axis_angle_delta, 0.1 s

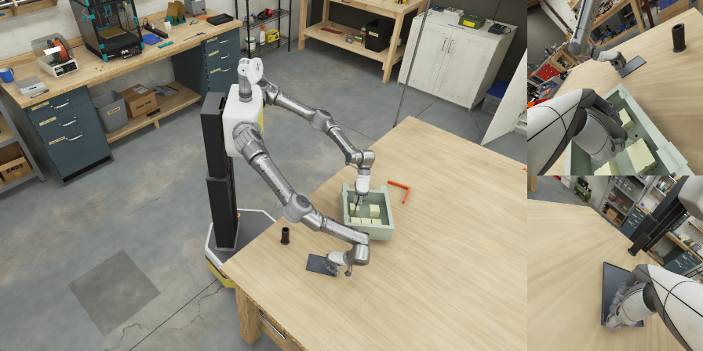R 508 -570 10, 0 0 -100, -82 58 0, 0, tips 19 45 122, 20 57 123, 7 48 69, -11 46 61. L 645 -210 137, 3 7 -100, 6 100 8, 21, tips 16 -31 133, 27 -67 134, 7 -70 134, -11 -46 60. Base. Camera 288 -1589 1554, -7 73 -68, 100 8 -1

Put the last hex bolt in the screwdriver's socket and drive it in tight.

right position: 0.0 0.0 0.0; thumb: 0.0 0.4 -0.2; index: 0.1 -0.4 -0.2; middle: 0.0 0.0 0.0; ring: 0.0 -0.1 0.0
left position: 0.0 0.0 0.1; gripper: 0.6; thumb: -0.7 -3.4 -1.5; index: -0.3 1.3 -0.5; middle: -0.1 1.8 -0.9; ring: 0.0 0.1 0.0
